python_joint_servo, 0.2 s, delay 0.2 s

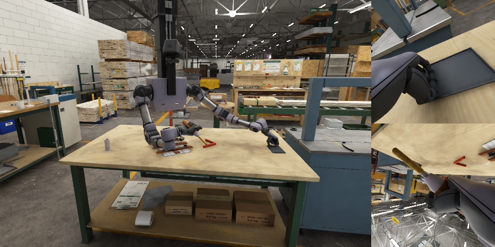R joints 27 -4 77 -89 96 -48, 510 23 1060, 16 79 59, -45 59 -67, 0, tips 35 63 103, 21 37 68, 5 36 68, -11 32 64, -25 29 62. L joints 14 47 58 23 -52 58, 461 739 758, 15 -10 -98, -38 -93 4, 0, tips 16 -39 107, 21 -53 108, 5 -44 66, -12 -41 59, -27 -39 54. Torso joints 388. Base. Camera 1563 -592 1384, -87 42 -26, 44 90 0
right.servo_j([0.466, -0.077, 1.351, -1.547, 1.677, -0.846])
right.gripper.move(0.000)
right.move_thumb(0.035, 0.063, 0.103)
right.move_index(0.021, 0.037, 0.068)
right.move_middle(0.005, 0.036, 0.068)
right.move_ring(-0.011, 0.032, 0.064)
right.move_little(-0.025, 0.029, 0.062)
left.servo_j([0.251, 0.821, 1.015, 0.406, -0.912, 1.005])
left.gripper.move(0.000)
left.move_thumb(0.016, -0.039, 0.107)
left.move_index(0.021, -0.053, 0.108)
left.move_middle(0.005, -0.044, 0.066)
left.move_ring(-0.012, -0.041, 0.059)
left.move_little(-0.027, -0.039, 0.054)
torso.move(0.388)
base.move(0.000, 0.000, 0.000)

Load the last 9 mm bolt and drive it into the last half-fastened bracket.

right.servo_j([0.468, -0.076, 1.354, -1.551, 1.678, -0.839])
right.move_thumb(0.034, 0.065, 0.102)
right.move_index(0.019, 0.046, 0.057)
right.move_middle(0.009, 0.046, 0.058)
right.move_ring(-0.009, 0.044, 0.052)
right.move_little(-0.024, 0.040, 0.046)
left.servo_j([0.251, 0.820, 1.014, 0.405, -0.910, 1.005])
left.move_thumb(0.017, -0.048, 0.104)
left.move_index(0.021, -0.046, 0.105)
left.move_ring(-0.012, -0.042, 0.058)
left.move_little(-0.027, -0.039, 0.053)
